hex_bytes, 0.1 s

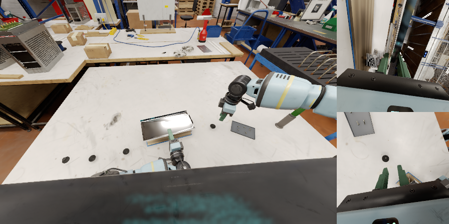R 298 490 387, 0 100 0, -37 0 -93, 26. L 7 567 332, -26 1 97, 0 -100 1, 24. Base. Camera 663, 0 76 65, 100 0 0

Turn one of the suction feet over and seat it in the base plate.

800800800800800800C458007FF7C4800800800C82800800800
